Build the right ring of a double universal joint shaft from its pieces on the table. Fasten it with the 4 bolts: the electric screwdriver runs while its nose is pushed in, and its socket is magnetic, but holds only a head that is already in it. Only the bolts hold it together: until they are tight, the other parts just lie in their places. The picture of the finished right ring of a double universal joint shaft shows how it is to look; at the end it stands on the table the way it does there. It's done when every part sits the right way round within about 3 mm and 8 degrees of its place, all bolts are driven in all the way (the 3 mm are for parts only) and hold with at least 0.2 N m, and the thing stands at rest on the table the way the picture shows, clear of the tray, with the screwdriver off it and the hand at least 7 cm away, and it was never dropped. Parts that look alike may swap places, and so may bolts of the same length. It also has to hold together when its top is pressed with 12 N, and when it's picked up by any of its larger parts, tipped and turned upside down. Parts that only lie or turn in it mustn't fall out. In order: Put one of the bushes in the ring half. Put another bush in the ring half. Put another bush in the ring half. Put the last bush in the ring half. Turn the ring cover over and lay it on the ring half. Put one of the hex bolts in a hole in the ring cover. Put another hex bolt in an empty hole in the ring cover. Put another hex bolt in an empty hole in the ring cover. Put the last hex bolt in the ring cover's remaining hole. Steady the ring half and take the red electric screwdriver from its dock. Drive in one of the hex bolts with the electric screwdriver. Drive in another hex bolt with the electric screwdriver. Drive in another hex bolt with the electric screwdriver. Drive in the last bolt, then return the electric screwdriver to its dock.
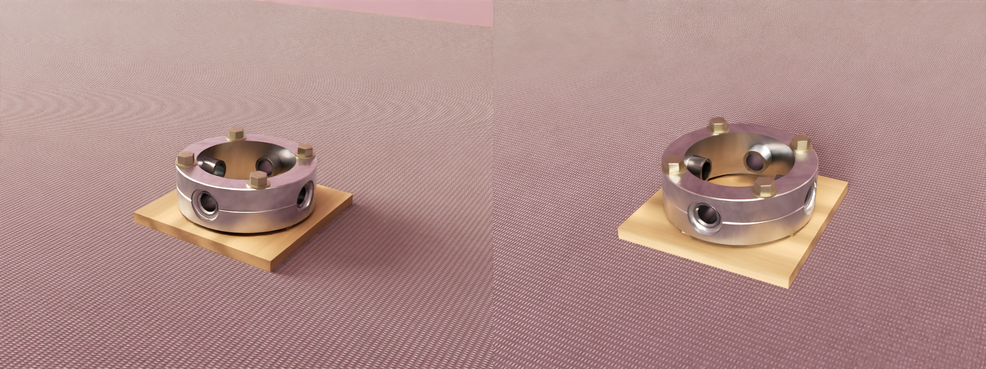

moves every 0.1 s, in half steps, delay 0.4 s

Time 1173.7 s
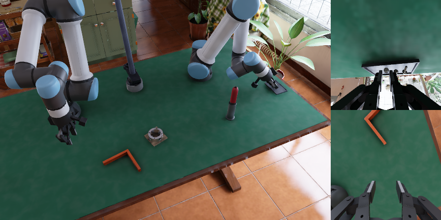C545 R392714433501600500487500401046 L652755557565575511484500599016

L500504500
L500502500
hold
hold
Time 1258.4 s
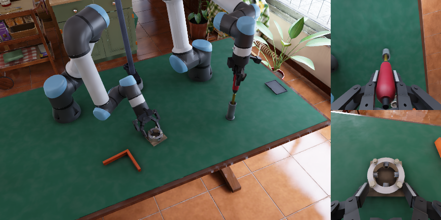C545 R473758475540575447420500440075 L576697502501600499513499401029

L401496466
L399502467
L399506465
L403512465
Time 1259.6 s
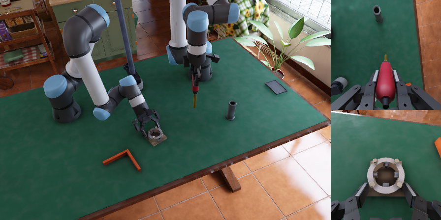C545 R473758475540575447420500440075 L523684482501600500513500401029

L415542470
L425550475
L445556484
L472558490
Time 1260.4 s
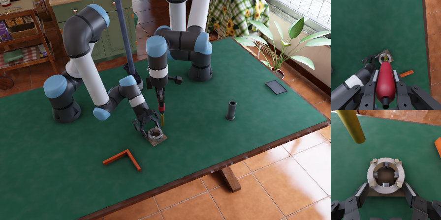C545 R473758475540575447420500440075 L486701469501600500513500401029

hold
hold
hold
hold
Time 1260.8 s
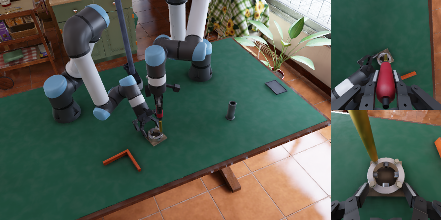C545 R473758475540575447420500440075 L484710469500600500513500401029

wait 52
L500500500
L501504502
L501506504
L501508502
L500508500
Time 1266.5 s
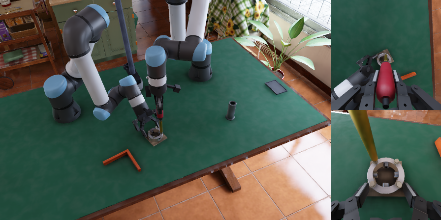C545 R473758475540575448420501440075 L485710469500600500513500401029

L500506500
L500504500
L500504500
L500504500
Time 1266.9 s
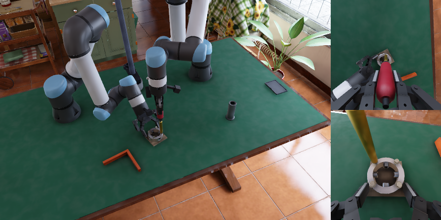C545 R473758475540575448420501440075 L485711469500600500513500401029

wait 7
L500506500
L500510500
L498510501
hold
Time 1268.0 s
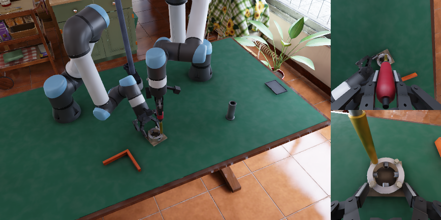C545 R473758475540575448420501440075 L485712469500600500513500401029

L500508500
hold
L500508500
hold
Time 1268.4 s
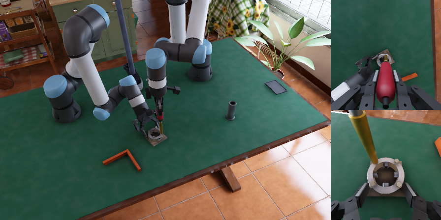C545 R473758475540575448420501440075 L485713469500600500513500401029

L500508500
hold
L500508500
L500510500
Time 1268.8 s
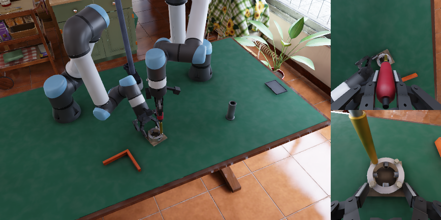C545 R473758475540575448420501440075 L485713469500600500513500401029

hold
hold
L501508502
L501510502
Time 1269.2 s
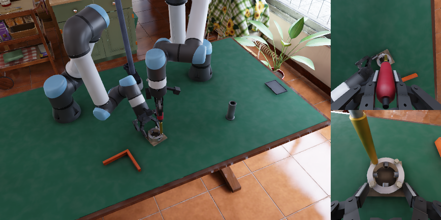C545 R473758475540575448420501440075 L485713469500600500513500401029

hold
hold
L498508501
hold
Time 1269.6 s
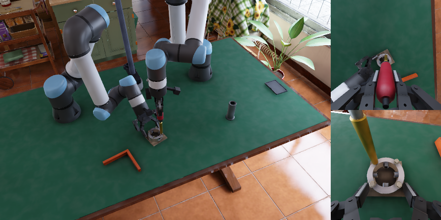C545 R473758475540575448420501440075 L485713469500600500513500401029

L500510500
L500510500
hold
L498510501
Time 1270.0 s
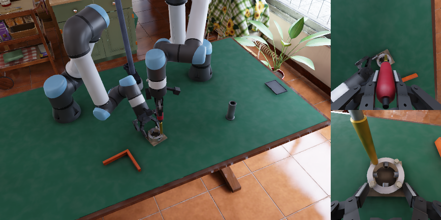C545 R473758475540575448420501440075 L485714469501600500513500401029

L500510500
L501510502
hold
L500510500
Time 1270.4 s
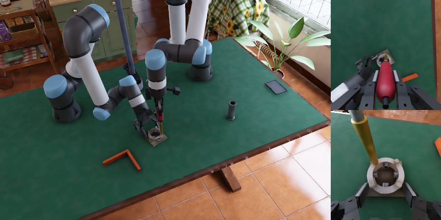C545 R473758475540575448420501440075 L485714469501600500513500401029

L500512500
hold
hold
L500512500
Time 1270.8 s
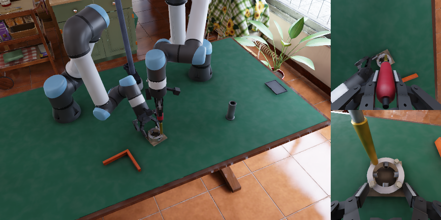C545 R473758475540575448420501440075 L485714469500600500513500401029

hold
L500512500
hold
hold
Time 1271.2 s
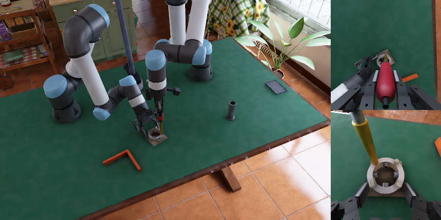C545 R473758475540575448420501440075 L485714469500600500513500401029

hold
hold
hold
hold
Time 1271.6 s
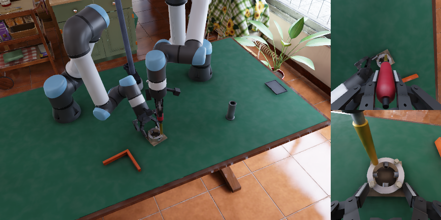C545 R473758475540575448420501440075 L485715469500600500513500401029

hold
hold
hold
hold
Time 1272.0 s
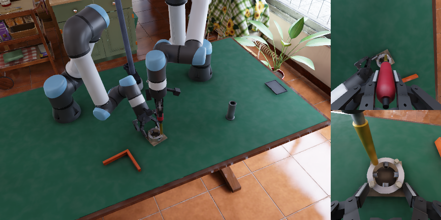C545 R473758475540575448420501440075 L485715469500600500513500401029

hold
hold
hold
hold
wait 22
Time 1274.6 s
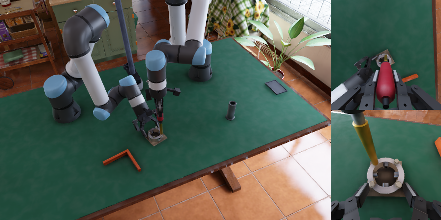C545 R473758475540575448420501440075 L485715469500600500513500401029

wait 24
L501508502
L499500503
L499492503
L498478501
L494464502
L472466505
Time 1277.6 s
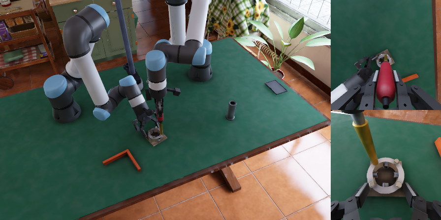C545 R473758475540575448420501440075 L485715469500600500513500401029

L450480507
L438492509
L440498510
L460508506
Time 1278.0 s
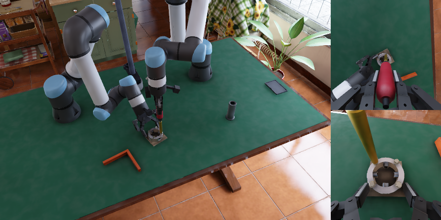C545 R473758475540575448420501440075 L484710469500600500513500401029

L482514503
L494510500
L498502501
hold
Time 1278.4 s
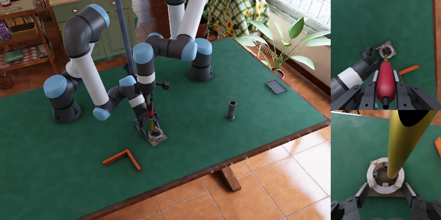C545 R473758475540575448420501440075 L472708471501600500513500401029

hold
hold
hold
hold
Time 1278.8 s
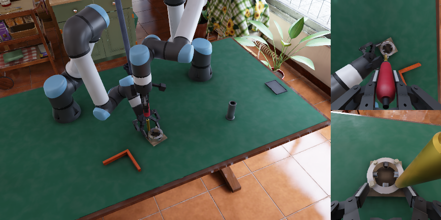C545 R473758475540575448420501440075 L469710471500600500513500401029

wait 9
L500500500
L500504500
L500506500
L500508500
L500508500
L498508501
L500510500
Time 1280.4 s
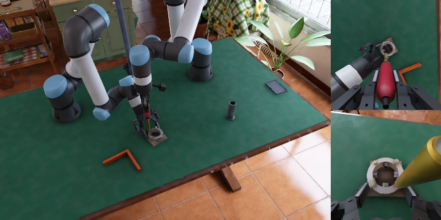C545 R473758475540575448420501440075 L469710471500600500513500401029

L500510500
L500510500
hold
hold
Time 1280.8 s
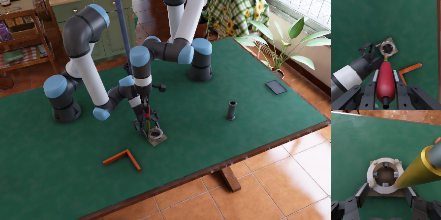C545 R473758475540575448420501440075 L469711471500600499513499401029

hold
hold
hold
hold
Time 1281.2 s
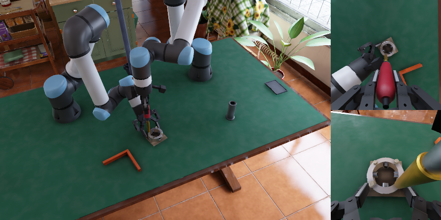C545 R473758475540575448420501440075 L469712471500600500513500401029

hold
L500506500
L500510500
hold
L501508502
hold
L498508501
L498510501
L500510500
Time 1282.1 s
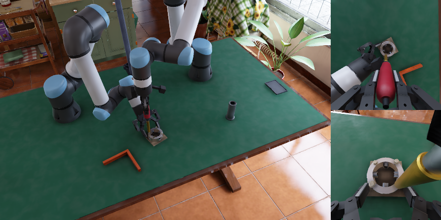C545 R473758475540575448420501440075 L469713471500600500513500401029

hold
L501510502
hold
hold
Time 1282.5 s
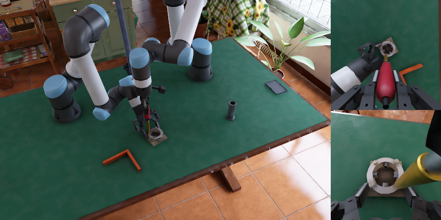C545 R473758475540575448420501440075 L469713471500600500513500401029

hold
hold
hold
L500510500
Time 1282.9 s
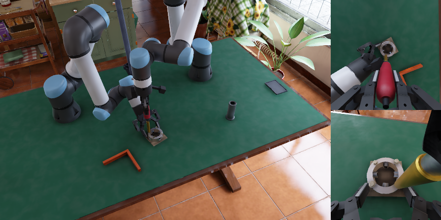C545 R473758475540575448420501440075 L469713471500600499513499401029

hold
L501510502
hold
hold
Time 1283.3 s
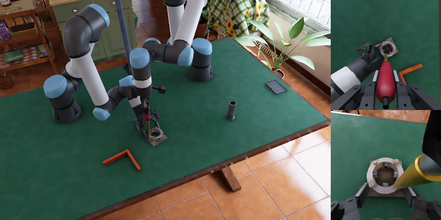C545 R473758475540575448420501440075 L469713471500600499513499401029

L500510500
hold
L500510500
hold
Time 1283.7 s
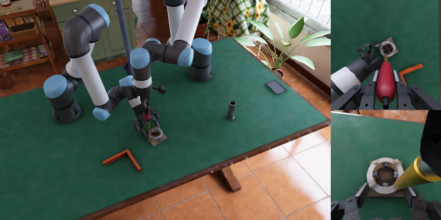C545 R473758475540575448420501440075 L469714471500600499513499401029

hold
L500510500
L501512502
hold
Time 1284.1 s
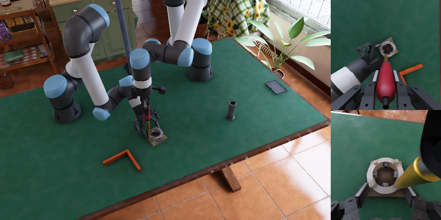C545 R473758475540575448420501440075 L469714471500600500513500401029

hold
L500512500
hold
L500512500
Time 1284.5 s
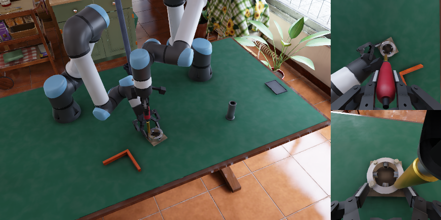C545 R473758475540575448420501440075 L469714471500600500513500401029

hold
L501512502
hold
L501512502
